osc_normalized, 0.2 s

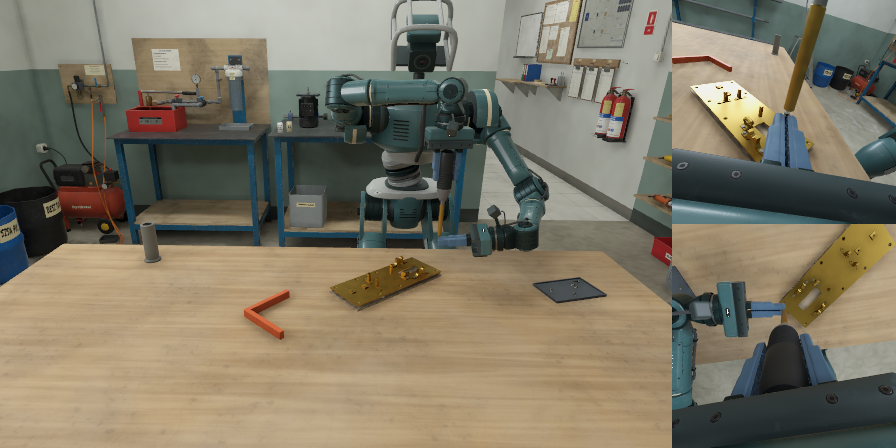R 489 0 1049, 0 0 -100, 5 -100 0, 37. L 490 10 867, -21 -97 -16, -98 21 0, 2. Base. Camera 1585 -283 1347, -93 1 -37, 0 100 0

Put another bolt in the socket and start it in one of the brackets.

[0.000, 0.000, 0.000, 0.000, 0.000, 0.000, 0.50, -0.003, -0.006, 0.028, 0.000, 0.000, 0.000, 1.00, 0.000, 0.000, 0.000]
